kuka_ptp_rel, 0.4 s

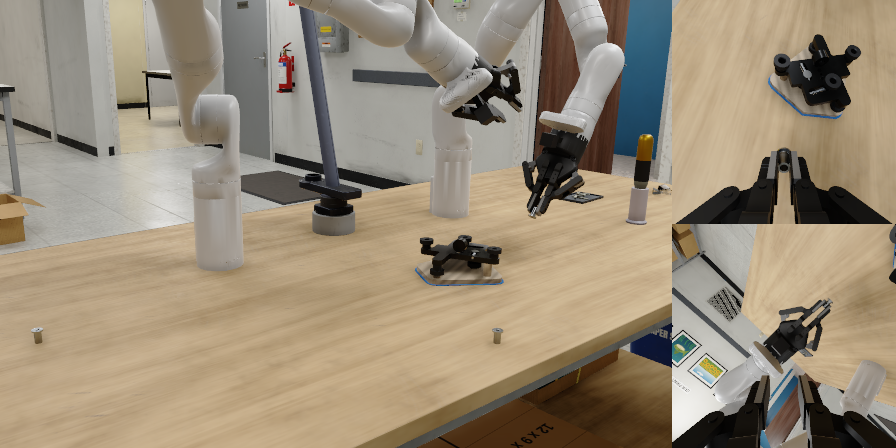R joints -33 50 -81 107 -4 27 112, 450 28 1077, 0 87 -50, -71 -35 -61, 26. L joints -14 32 -15 119 -43 41 115, 430 178 883, -1 -56 -83, -98 -18 13, 9. Camera 1216 -934 1189, -76 59 -26, 61 79 0

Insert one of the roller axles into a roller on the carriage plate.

L: PTP_REL {A1 -10.32, A2 5.76, A3 -4.92, A4 -0.90, A5 -8.61, A6 9.11, A7 7.09}
L: GRIP(0.0)
